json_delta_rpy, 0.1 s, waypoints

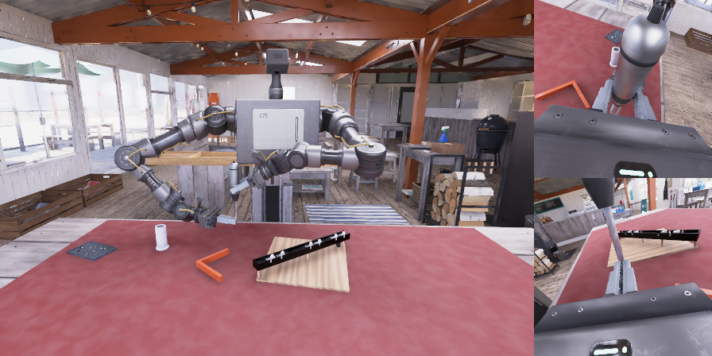R 281 -199 91, 34 94 -9, 94 -34 -1, 3. L 285 -191 223, -8 -87 -49, -100 9 0, 35. Base. Camera 1359 -188 527, -96 11 -24, 11 99 0

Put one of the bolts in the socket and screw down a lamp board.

{"right": {"position": {"x": 0.9, "y": 0.4, "z": 5.2}, "rotation": {"roll": 4.8, "pitch": -2.1, "yaw": -0.1}, "grip": 0.05}, "left": {"position": {"x": -0.7, "y": 0.1, "z": -0.3}, "rotation": {"roll": -0.8, "pitch": -0.2, "yaw": 0.6}, "grip": 0.00}, "base": {"forward": 0.1, "left": 0.1, "turn_left": 0.0}}
